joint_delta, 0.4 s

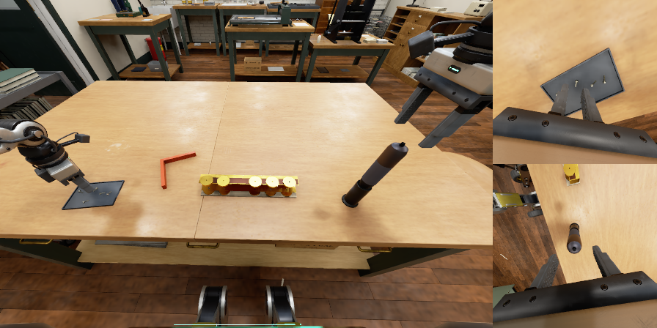R joints 127 69 -108 108 -73 102 -51, 385 -331 280, 0 0 -100, 100 0 0, 66. L joints 96 73 -120 78 -83 67 -33, 419 510 35, 0 0 -100, -59 -80 0, 25. Torso joints 361. Base. Head 0 48. Camera 119 0 472, 67 0 -74, 0 -100 0

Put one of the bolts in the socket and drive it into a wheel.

R489507497511491488502500 B500500500 E501500
